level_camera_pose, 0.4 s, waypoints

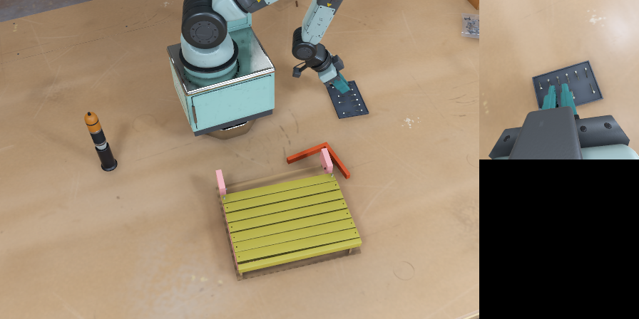R 268 1170 1201, 58 81 3, 6 0 -100, 12. Camera 1219, -4 78 62, 100 5 0
R567792550558581503506500400012

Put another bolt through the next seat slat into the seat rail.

R564795550574567504506500400012
